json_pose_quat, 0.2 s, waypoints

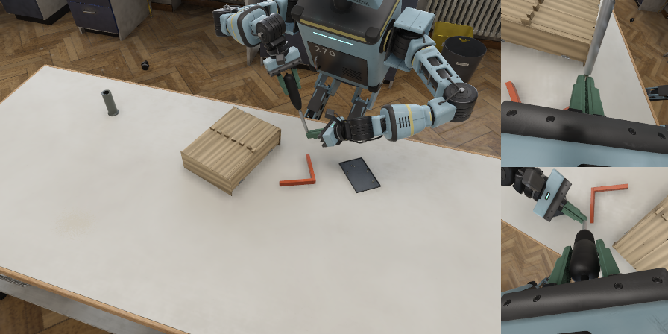R 512 14 302, 1 43 -90, 77 -58 -27, 36. L 513 103 134, 0 -83 -56, -100 0 0, 2. Base. Camera 1453 501 1107, -54 -38 -75, -56 83 -2
{"right": {"position": [0.512, 0.014, 0.302], "rotation": [0.197, -0.884, -0.414, -0.098], "gripper": 0.036}, "left": {"position": [0.513, 0.103, 0.134], "rotation": [0.331, 0.625, -0.626, 0.330], "gripper": 0.002}, "base": [0.000, 0.000, 0.000]}

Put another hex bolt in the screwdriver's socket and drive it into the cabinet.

{"right": {"position": [0.512, 0.015, 0.301], "rotation": [0.198, -0.884, -0.413, -0.098], "gripper": 0.000}, "left": {"gripper": 0.000}}
